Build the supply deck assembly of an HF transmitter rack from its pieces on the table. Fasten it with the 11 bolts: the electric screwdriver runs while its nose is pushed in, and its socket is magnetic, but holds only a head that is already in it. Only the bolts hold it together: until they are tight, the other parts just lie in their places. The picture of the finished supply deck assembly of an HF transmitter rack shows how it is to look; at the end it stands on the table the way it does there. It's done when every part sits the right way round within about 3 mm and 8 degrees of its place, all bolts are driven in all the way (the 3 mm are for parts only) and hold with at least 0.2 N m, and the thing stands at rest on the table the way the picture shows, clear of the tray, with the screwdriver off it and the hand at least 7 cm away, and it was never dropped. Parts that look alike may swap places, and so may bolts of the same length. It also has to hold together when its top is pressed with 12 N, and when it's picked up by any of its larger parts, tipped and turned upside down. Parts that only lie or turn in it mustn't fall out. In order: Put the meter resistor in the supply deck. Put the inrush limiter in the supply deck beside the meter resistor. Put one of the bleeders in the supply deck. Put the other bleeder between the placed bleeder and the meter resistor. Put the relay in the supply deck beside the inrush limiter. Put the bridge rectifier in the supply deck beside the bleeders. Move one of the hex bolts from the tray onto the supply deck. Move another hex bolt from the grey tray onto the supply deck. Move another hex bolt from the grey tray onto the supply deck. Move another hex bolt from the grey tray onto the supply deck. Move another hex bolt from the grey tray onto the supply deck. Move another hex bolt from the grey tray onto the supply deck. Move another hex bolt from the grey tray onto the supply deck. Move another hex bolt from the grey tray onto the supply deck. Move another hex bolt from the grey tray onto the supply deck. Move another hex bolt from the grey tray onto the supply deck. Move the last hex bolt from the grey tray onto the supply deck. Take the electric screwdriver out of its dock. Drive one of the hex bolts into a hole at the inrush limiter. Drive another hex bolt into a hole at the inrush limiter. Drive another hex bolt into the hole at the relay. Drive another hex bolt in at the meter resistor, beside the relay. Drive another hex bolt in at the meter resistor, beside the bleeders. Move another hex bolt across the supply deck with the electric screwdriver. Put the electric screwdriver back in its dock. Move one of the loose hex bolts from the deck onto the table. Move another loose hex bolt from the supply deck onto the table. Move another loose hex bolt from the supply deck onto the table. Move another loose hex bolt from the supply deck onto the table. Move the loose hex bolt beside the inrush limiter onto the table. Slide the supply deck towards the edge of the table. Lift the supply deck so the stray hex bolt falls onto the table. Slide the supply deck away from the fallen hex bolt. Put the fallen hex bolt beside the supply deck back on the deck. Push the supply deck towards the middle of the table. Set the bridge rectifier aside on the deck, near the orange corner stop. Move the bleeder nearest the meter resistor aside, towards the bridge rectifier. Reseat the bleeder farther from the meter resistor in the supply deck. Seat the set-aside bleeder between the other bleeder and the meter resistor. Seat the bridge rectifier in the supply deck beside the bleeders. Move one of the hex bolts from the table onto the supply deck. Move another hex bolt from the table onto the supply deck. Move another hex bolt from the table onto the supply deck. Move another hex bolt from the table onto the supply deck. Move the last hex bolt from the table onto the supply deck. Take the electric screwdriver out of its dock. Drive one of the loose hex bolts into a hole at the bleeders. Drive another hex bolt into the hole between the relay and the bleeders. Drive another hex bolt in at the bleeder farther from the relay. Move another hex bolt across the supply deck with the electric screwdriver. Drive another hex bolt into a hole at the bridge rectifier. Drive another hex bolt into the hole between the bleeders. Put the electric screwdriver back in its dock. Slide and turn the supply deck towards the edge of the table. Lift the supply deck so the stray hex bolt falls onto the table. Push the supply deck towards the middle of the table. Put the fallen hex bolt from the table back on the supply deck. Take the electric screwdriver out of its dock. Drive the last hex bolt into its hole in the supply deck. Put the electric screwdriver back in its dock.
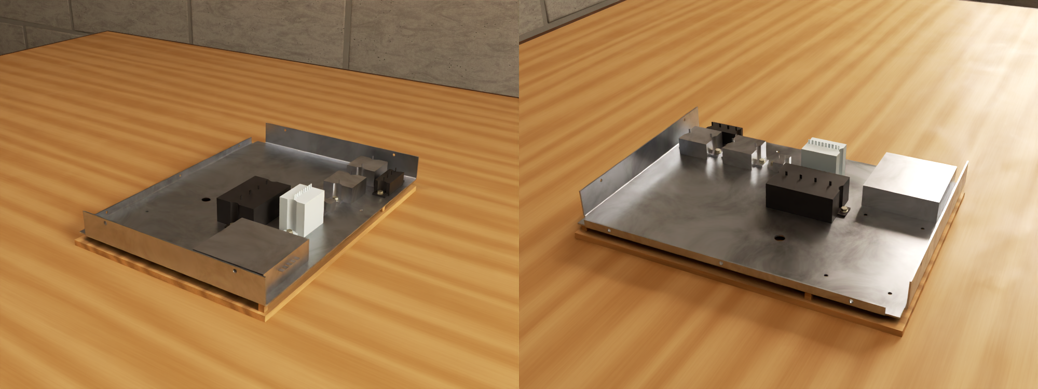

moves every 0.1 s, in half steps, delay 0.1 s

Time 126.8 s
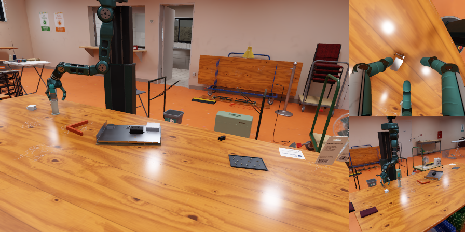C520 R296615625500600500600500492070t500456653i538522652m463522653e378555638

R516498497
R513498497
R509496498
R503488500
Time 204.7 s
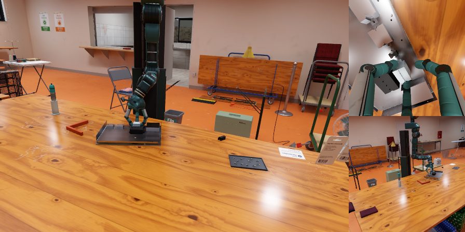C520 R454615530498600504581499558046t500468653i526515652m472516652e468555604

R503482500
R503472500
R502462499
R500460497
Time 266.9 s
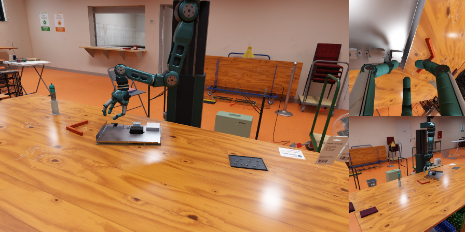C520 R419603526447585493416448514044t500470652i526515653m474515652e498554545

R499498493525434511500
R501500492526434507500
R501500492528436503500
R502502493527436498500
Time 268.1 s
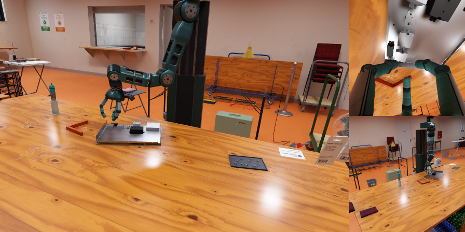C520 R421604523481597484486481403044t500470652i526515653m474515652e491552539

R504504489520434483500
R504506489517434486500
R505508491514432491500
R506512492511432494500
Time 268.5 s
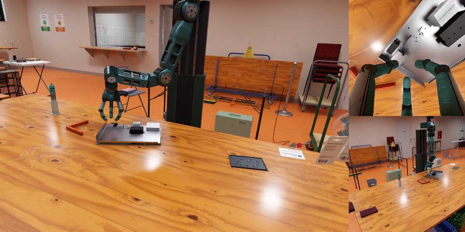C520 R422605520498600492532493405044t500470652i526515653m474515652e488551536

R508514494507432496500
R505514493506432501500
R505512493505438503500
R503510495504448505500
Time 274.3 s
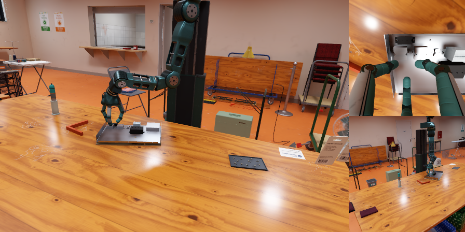C520 R423609518500600500589501454044t500470652i526515653m474515652e498554540

R497496503499522496500
R498494504499534496500
R497492505497546497500
R498490507496558498500
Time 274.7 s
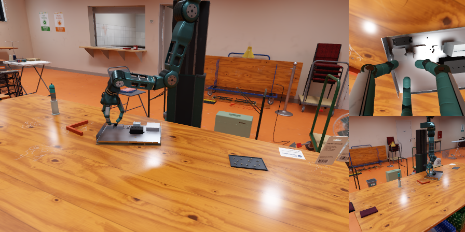C520 R423608519502600499581498441044t500470652i526515653m474515652e495553539

R496488508494566499500
R496488508493568501500
R495488509491568505500
R495490509489566509500
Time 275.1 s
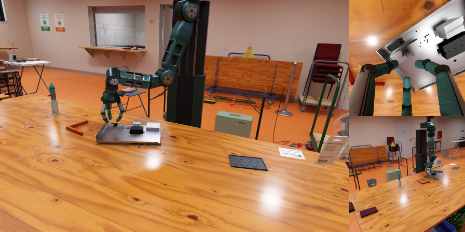C520 R422606520500600494546495412044t500470652i526515653m474515652e490551537

R495492509486566512500
R495494509480566514500
R496498508479564515500
R498498507477562516500
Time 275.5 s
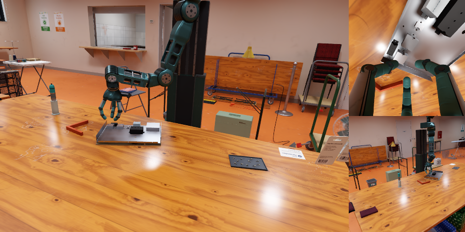C520 R421604522487598486500486401044t500470652i526515653m474515652e489551538

R498496507476562518500
R497496505473562517500
R498498504470562514500
R499496506471562511500
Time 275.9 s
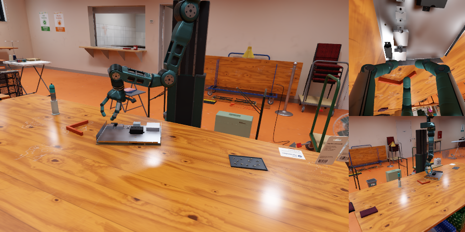C520 R420604523467592480460467415044t500470652i526515653m474515652e494553541

R498494507472562510500
R497496505472562507500
R495496504471564503500
R497498505473564499500
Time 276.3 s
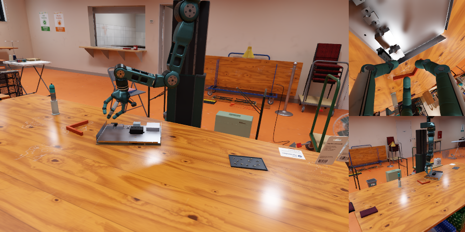C520 R419603524451585480432448449044t500470652i526515653m474515652e499554544

R498500507475564495500
R498502507475564492500
R499502506475564489500
R499502506477564485500
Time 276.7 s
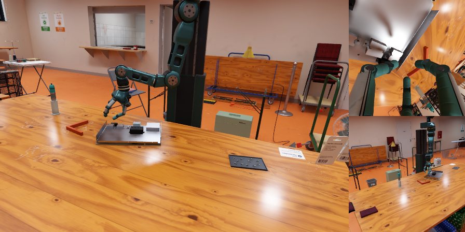C520 R419603526446583489417445496044t500470652i526515653m474515652e499554545

R501504507479564481500
R501504507481564480500
R499502506482564478500
R501502507482562476500
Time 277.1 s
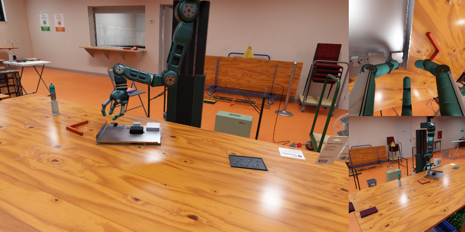C520 R419603527454589500420458543044t500470652i526515653m474515652e496554545

R502500509482562476500
R502500509484564477500
R502498509485564479500
R502498509486564480500
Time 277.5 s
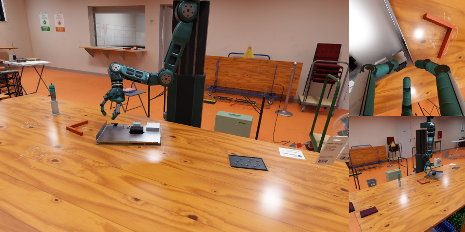C520 R420604529471596506444478580044t500470652i526515653m474515652e491553546

R500500510487566482500
R499502511489568483500
R499504514490568488500
R500506513491568489500
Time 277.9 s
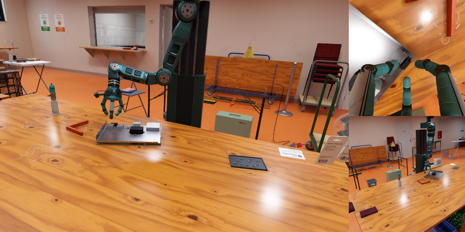C520 R420604531488599507486492599044t500470652i526515653m474515652e490552547

R502508514494568492500
R506510516495568494500
R507512515496568495500
R505514512496570498500
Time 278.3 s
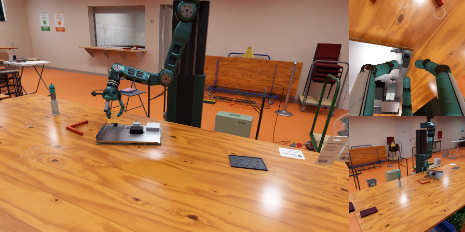C520 R421605534498600505535496594044t500470652i526515653m474515652e493553548

R502516512496566501500
R502520512496558501500
R502520509497546503500
R501520504498534501500
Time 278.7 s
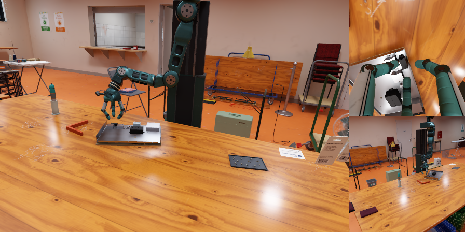C520 R421609536501600501574499568044t500470652i526515653m474515652e500555548

R501518502498520501500
R500514500
R500508500501502502500
R500504500
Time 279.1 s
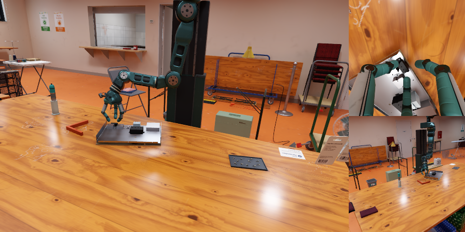C520 R421613537500600500584500554044t500470652i526515653m474515652e502555548

hold
hold
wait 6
R500502500500502500500
R501506502
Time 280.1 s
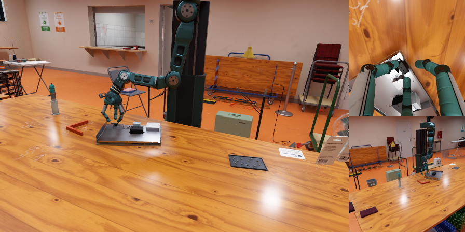C520 R421613537500600501584500554044t500470652i526515653m474515652e502555548

R501512502500504500500
R500516500500504500500
R500516500500504500500
R500514500500504500500
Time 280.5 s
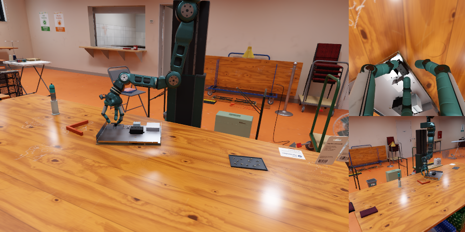C520 R421615537500600500585500552044t500470652i526515653m474515652e502555548

R500510500
R500508500t500502500i499499500m501499500
R500504500500498500500t500503499i495497498m504497498
Rt500506498i490495496m509495497
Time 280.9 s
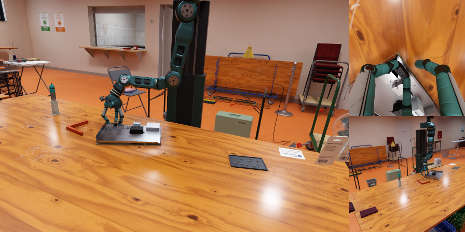C520 R421618537500600500586500550043t500470652i526515653m474515652e502555548

R498500501500498500500t500508497i489494495m511494496
R498498501500498500500t500506498i493496497m509495497
R497498500500498500500t500506498i496498499
R497498500500498500500t500507498i498499500m509495497
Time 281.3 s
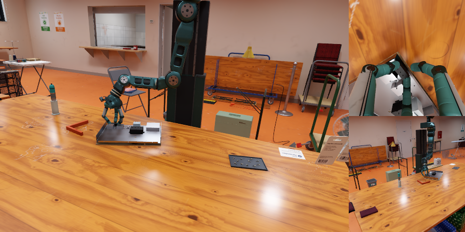C520 R422618537500600500586500552030t500473651i515509648m477513651e502555548

R499498498498496501500t500507498i498499500m510494497
Rt500507498i498499500
R500500500500498500500t500507498m511494496
Rt500508498i498499500
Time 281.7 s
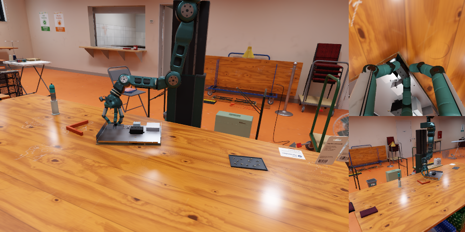C520 R421618537500600500584500554028t500474651i513507648m478513652e502555548

R500500500500498500500
hold
hold
hold
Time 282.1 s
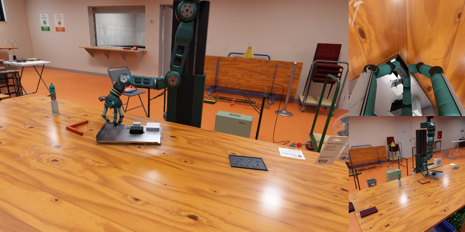C520 R421618537500600500584500555026t500474652i511506648m478513652e502555548

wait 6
R503500500
R503496500
R502488499
R500478500
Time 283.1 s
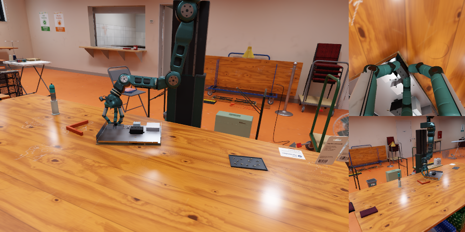C520 R422617537500600500584500555026t500474652i511506648m478513652e502555548

R502468499
R502460496500496500500
R502460490500486500500
R503462482500474500500
